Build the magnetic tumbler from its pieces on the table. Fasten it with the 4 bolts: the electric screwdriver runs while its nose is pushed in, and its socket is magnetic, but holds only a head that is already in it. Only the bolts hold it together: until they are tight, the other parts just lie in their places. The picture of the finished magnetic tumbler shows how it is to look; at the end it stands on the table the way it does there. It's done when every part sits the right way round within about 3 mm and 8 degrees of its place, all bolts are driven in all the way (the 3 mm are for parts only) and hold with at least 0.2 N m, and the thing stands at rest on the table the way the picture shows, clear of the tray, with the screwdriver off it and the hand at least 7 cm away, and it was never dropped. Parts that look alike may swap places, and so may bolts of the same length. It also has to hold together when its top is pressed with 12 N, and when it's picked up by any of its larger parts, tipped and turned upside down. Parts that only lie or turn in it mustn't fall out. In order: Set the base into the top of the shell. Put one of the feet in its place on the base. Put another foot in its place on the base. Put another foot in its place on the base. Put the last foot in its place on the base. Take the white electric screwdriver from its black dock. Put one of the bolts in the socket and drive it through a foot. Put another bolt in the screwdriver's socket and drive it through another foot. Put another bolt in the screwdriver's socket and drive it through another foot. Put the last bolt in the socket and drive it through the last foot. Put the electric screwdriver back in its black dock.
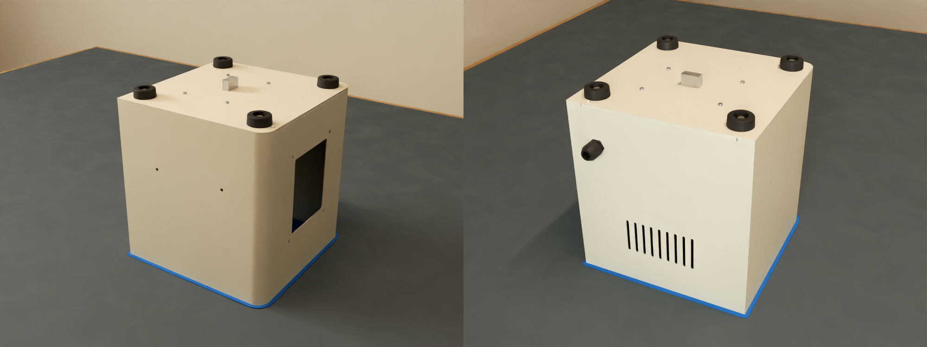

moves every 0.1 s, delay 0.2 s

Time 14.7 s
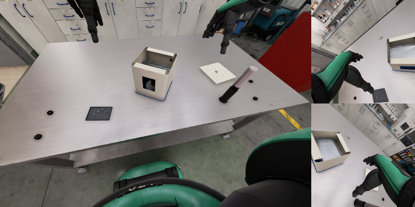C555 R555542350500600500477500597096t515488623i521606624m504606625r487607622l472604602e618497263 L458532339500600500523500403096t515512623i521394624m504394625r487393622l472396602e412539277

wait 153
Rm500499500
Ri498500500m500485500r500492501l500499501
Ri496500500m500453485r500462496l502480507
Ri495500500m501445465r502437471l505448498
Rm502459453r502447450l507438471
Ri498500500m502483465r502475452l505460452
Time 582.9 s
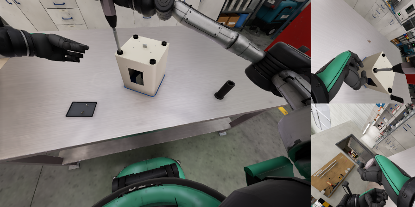C557 R453510342408495461462482591000t536565602i520536571m506535571r491530568l479528567e581539307 L446552338591533524538454420004t517467607i518439608m506457574r490460566l478461559e378536228

hold
hold
hold
Rm499507484
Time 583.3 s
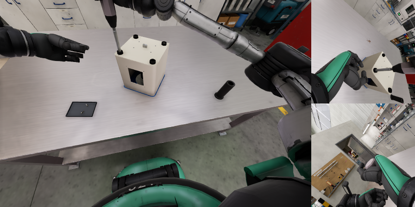C557 R453510342408496461462483591000t536565602i520536571m506535571r491530568l479528567e581539307 L446552338591533524538454420004t517467607i518439608m506457574r490460566l478461559e378536228

hold
hold
R501503500
R501504500
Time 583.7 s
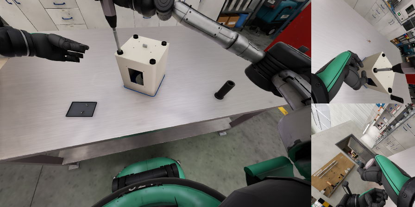C557 R453510342408496461462483591000t536565602i520536571m505535571r491530568l479528567e581539307 L446552338591533524538454420004t517467607i518439608m506457574r490460566l478461559e378536228

R500505501
R500505501
hold
hold
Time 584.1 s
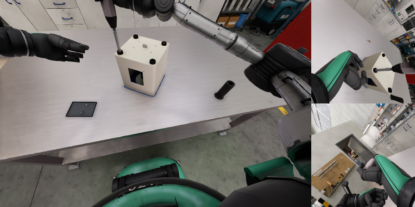C557 R453511342408496461462482591000t536565602i520536571m505535571r491530568l479528567e581540307 L446552338591533524538454420004t517467607i518439608m506457574r490460566l478461559e378536228

R501505501
hold
R500505501
R500505501
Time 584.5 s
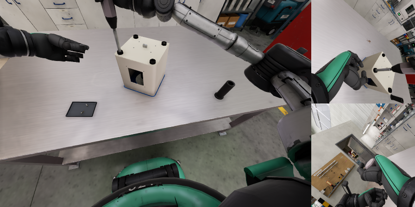C557 R453511342408496461462482591000t536565602i520536571m505535571r491530568l479528567e581540307 L446552338591533524538454420004t517467607i518439608m506457574r490460566l478461559e378536228

hold
R501505501r499509478
hold
hold
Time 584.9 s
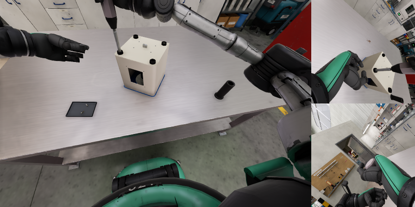C557 R453511342408496461462482591000t536565602i520536571m505535571r491530568l479528567e581541307 L446552338591533524538454420004t517467607i518439608m506457574r490460566l478461559e378536228

R500505502
Rl498513479
R500505501
R501505501
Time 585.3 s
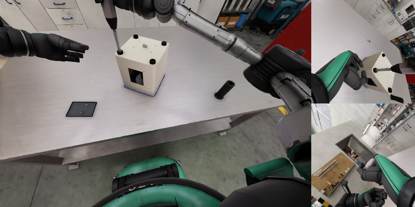C557 R453511342408496461462482591000t536565602i520536571m505535571r491530568l479528567e581541307 L446552338591533524538454420004t517467607i518439608m506457574r490460566l478461559e378536228

hold
hold
R500505501
hold
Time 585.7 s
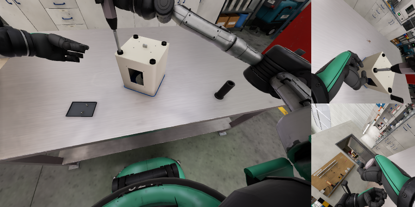C557 R453512342408496461462482591000t536565602i520536571m505535571r491530568l479528567e581541307 L446552338591533524538454420004t517467607i518439608m506457574r490460566l478461559e378536228

Rr498509478
R501505502
R501506502
Rm500507484
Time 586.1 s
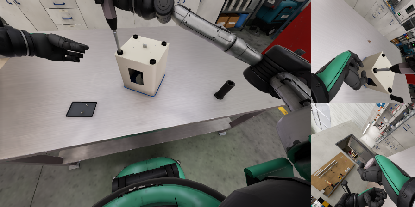C557 R453512342408496461462482591000t536565602i520536571m505535571r491530568l479528567e581541307 L446552338591533524538454420004t517467607i518439608m506457574r490460566l478461559e378536228

hold
hold
hold
hold
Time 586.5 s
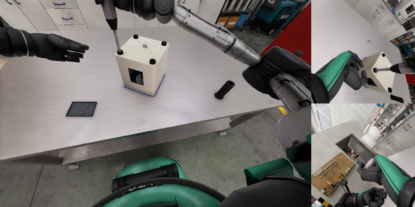C557 R453512342408496460462482591000t537565602i520536570m506535571r491530568l480528567e580542306 L446552338591533524538454420004t517467607i518439608m506457574r490460566l478461559e378536228

hold
hold
R500506501
hold
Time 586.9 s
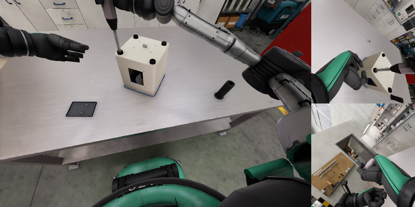C557 R453512342408496461462482591000t537565602i520536570m506535571r491530568l479528567e581542307 L446552338591533524538454420004t517467607i518439608m506457574r490460566l478461559e378536228

hold
hold
R501506502e465575485
hold
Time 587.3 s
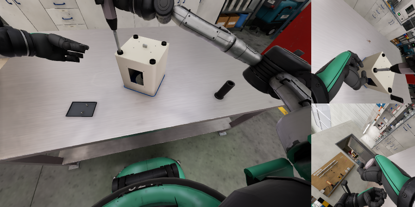C557 R453512342408496461462482591000t537565602i520536570m506535571r491530568l480528567e581541307 L446552338591533524538454420004t517467607i518439608m506457574r490460566l478461559e378536228

Rm499507485
R502505506
R501503503
R501500503
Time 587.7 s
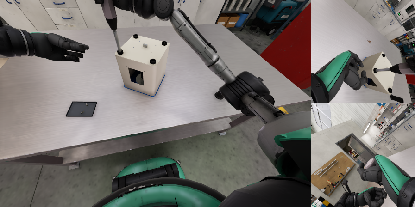C557 R453512342408496461462482591000t537565602i520536570m505535571r491530568l479528567e572559303 L446552338591533524538454420004t517467607i518439608m506457574r490460566l478461559e378536228

R501497503
R501494502
R502490501
R502484500
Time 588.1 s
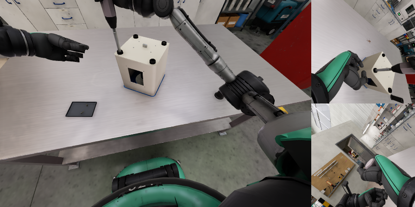C557 R453510343408495461462484591000t536565602i520536570m505535571r491529568l479528567e572559303 L446552338591533524538454420004t517467607i518439608m506457574r490460566l478461559e378536228

R502480498r499510479
R500487498501500498500
R499492499
hold
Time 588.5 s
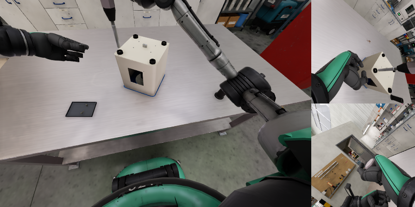C557 R453505343408495461462483591000t536565602i520536570m505535571r491530568l479528567e571556305 L446552338591533524538454420004t517467607i518439608m506457574r490460566l478461559e378536228

hold
hold
hold
hold
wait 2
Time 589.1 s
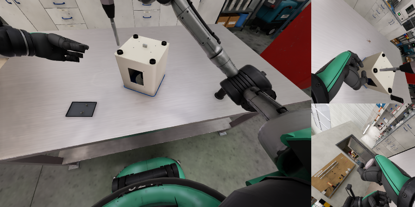C557 R453504343408495461462483591000t536565602i520536570m505535571r491530568l479528567e571555305 L446552338591533524538454420004t517467607i518439608m506457574r490460566l478461559e378536228

Rm500507485
hold
hold
Rr499510480
Rl498513480
hold
hold
hold
hold
hold
hold
Rr498510480
hold
hold
hold
hold
hold
hold
Rr499510480
hold
hold
hold
hold
hold
hold
hold
hold
hold
hold
hold
hold
hold
hold
Rr498510481
hold
hold
hold
hold
hold
Rr499510481
hold
hold
hold
hold
hold
Rl498513481
hold
hold
hold
hold
hold
hold
hold
Rr499510480
Rl498512480
hold
hold
hold
hold
hold
hold
hold
hold
hold
Rr498510480
hold
hold
hold
hold
hold
hold
hold
hold
hold
Rr499510480l499513479
hold
Ri500507483
Rm500508485
hold
hold
Rl498512480
hold
hold
hold
Ri501506482
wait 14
Rm499507485
hold
hold
Ri501506482
hold
hold
hold
hold
hold
hold
hold
hold
Rm500507485
hold
hold
R500494498e496500498 L500494499
R501484497e488500493 L501485498501500500500e504503499
R501475496501500500500i502506483e483494488 L501477498
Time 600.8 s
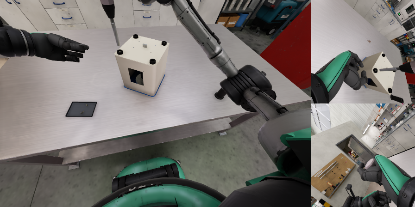C557 R453504343408495461462483591000t536565602i520536570m505535571r491530568l479528567e570556305 L446552338591533524538454420004t517467607i518439608m506457574r490460566l478461559e378536228

R500473497e482487486 L500475498e509497500
R500476498e483485486 L500475499e511500501
R500482501l498512479e484488487 L500484500e512503501
R499490503e485494489 L500490502e511506502
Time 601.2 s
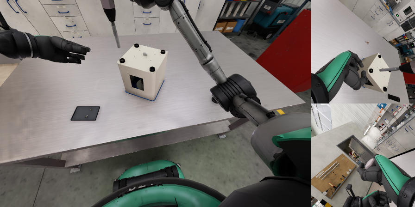C554 R452504346408495461462482591000t536565602i520536570m505535571r491530568l479528567e561563305 L445552342591533524538455419004t517467607i518439608m506457574r490460566l478461559e380547233

R499498503500500499500e488502493 L500499501499500500500e509512503
Ri501506482
R500500500
hold
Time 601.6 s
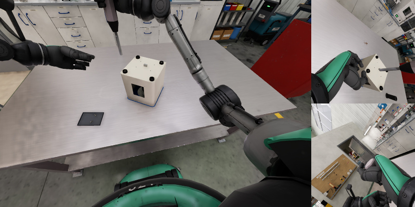C553 R451508349408495461462483591000t536565602i520536570m505535571r491530568l479528567e555568303 L444556344591533524538454420004t517467607i518439608m506457574r490460566l478461559e383555235

R501497498500500499500 L501498499
hold
R500498499r498510480
hold
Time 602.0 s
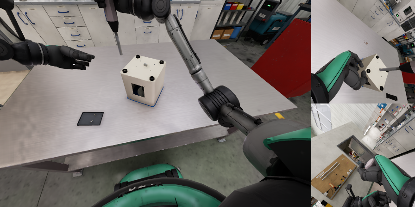C553 R451507349408495461462483591000t536565602i520536570m505535571r491530568l479528567e556568303 L444555344591533524538454420004t517467607i518439608m506457574r490460566l478461559e383555235

hold
hold
hold
Rl499513480
Rt497508495
hold
hold
Ri500506482
Rr499510480
hold
Rl498512480
hold
hold
hold
Ri501506482
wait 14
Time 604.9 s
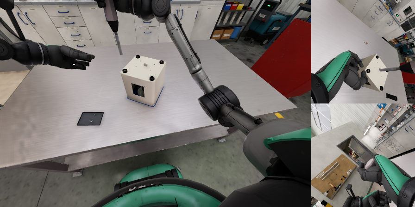C553 R451507349408495461462483591000t536565602i520536570m505535571r491530568l479528567e556568303 L444555344591533524538454420004t517467607i518439608m506457574r490460566l478461559e383555235

hold
Rt498508495i502506482
L500498499
R500498499 L499497499
R500497499 L498497497500502501500
R501495499 L496499494500505502500
R502494499501500500500 L494504491500509503500
R503493497501500501500 L492510490500514505500
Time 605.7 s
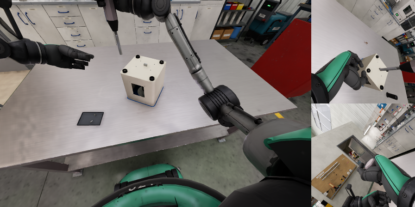C553 R451506349408495461462483591000t536565602i520536570m505535571r491530568l479528567e556567303 L443555343592535519535455418004t517467607i518439608m506457574r490460566l478461559e383554235

R504493495501499501500i501506482 L491514490500518507500
R506494494501499501500 L491516490501522509500
R509495494501499502500 L492517491502525510500
R510497492 L493517491503526510500
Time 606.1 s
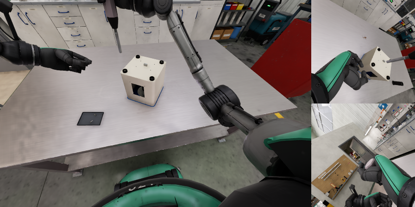C553 R453504347409493460462481590000t536565602i520536570m505535571r491530568l479528567e556568303 L439562337589545494515458410004t517467607i518439608m506457574r490460566l478461559e384555237

R511498491501500502500 L493518491503526510500
R513500489501499503500 L493518490504526509500
R514502488501499504500 L494519490506526509500
R514503487501499504500 L495519491507525508500
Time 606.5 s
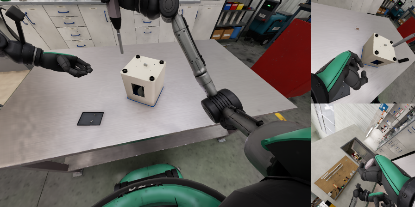C553 R459504343409489459462479590000t536565602i520536570m505535571r491530568l479528567e560571301 L435570332573558464484463408004t517467607i518439608m506457574r490460566l478461559e387556245

R515504487501499504500 L495519491507525508500
R516506487501499504500 L495519490507526507500
R517507487501498504500 L496519489508526506500
R516507487501498504500 L497520489509526506500
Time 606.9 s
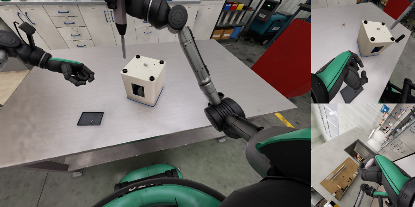C553 R465506339410484459463476590000t536565602i520536570m505535571r491530568l479528567e564578295 L432579328553568449458468415004t517467607i518439608m506457574r490460566l478461559e391557251

R515507487502499504500i500506483 L496520489510525505500
R515508487502499504500 L496520489510525503500
R516509488501498504500 L495520488510526503500
R515510488501498504500 L495520489510526502500e502501502
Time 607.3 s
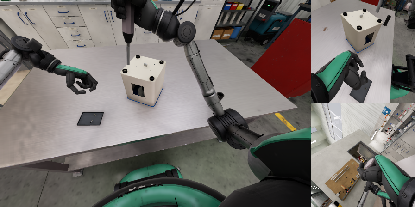C553 R472509334412478457464472589000t536565602i520536570m505535571r491530568l479528567e568584288 L430588323527578444430475432004t517467607i518439608m506457574r490460566l478461559e393558253

R514510488502499505500 L495520490510526501500
R513510488502499505500 L495520489510525499500
R512511488501498504500 L495521488510525498500
R512510489501498503500i501506482 L495520488510526498500
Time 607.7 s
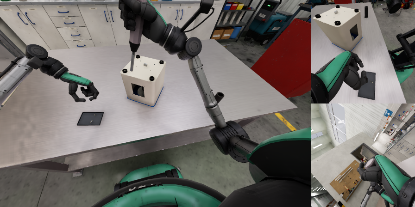C553 R479514328415472456465468588000t536565602i520536570m505535571r491530568l479528567e569591279 L426598318503588452408484465004t517467607i518439608m506457574r490460566l478461559e394560254

R511510490501498503500 L496520489509526497500
R509510491501499503500t498507496 L495521489509525496500
R507509492501499503500 L494522490509525495500
R506508492502499503500 L495522491508526494500
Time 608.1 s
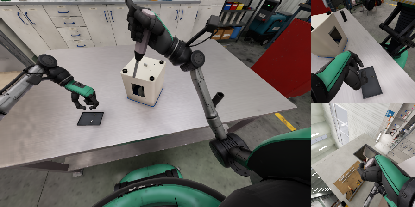C553 R483519325417468454465466587000t536565602i520536570m505535571r491530568l479528567e568595270 L424607315492593464401490495004t517467607i518439608m506457574r490460566l478461559e395562252

R505508494 L496522492507524494500
R504508496501499501500 L496522493506521494500
R502506497500499501500 L496520494505518495500
R501505499 L497517496503514496500
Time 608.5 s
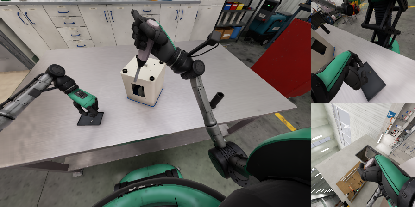C553 R485522322418466453465464587000t536565602i520536570m505535571r491530568l479528567e567598264 L422617312491597478405498530004t517467607i518439608m506457574r490460566l478461559e396565252

R501504499501500501500 L498512497502509497500
L499507498501504499500
Rl499513480 L499503499
R500499499 L500502499
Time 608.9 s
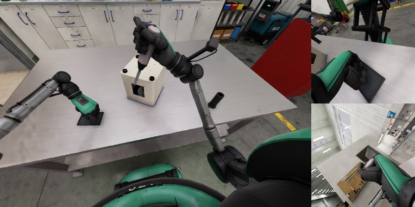C553 R486525322419464453466463587000t536565602i520536570m505535571r491530568l479528567e565599262 L421622310492598482410500544004t517467607i518439608m506457574r490460566l478461559e397566252

Rt497508495 L500502499
hold
R500499500
Rl498512480
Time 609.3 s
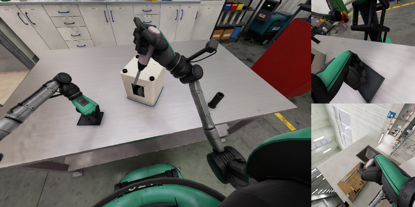C553 R486525322419464453466463587000t536565602i520536570m505535571r491530568l479528567e565599262 L421623310492598482410500543004t517467607i518439608m506457574r490460566l478461559e397567252

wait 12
L501500500500502500500
L502501501500505500500
Rr498510481 L503502501500506500500
L502502501
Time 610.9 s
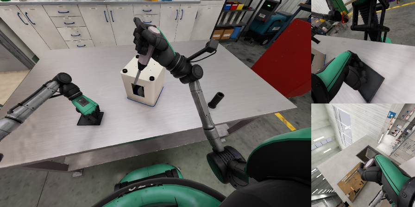C553 R486525322419464453466463587000t536565602i520536570m505535571r491530568l479528567e565599262 L421623310491598483411500545004t517467607i518439608m506457574r490460566l478461559e398567253

Ri502506482 L501502500
L501502500
L500503499
L500503499
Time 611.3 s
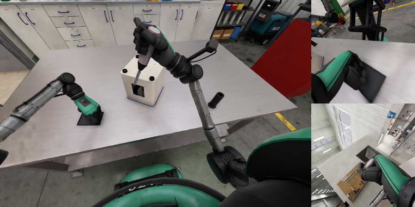C553 R486525322419464453466463587000t536565602i520536570m505535571r491530568l479528567e565599262 L422625311491598483413500549004t517467607i518439608m506457574r490460566l478461559e399567254

L500503499
L500502499
Ri501506482 L500502499
L500499500
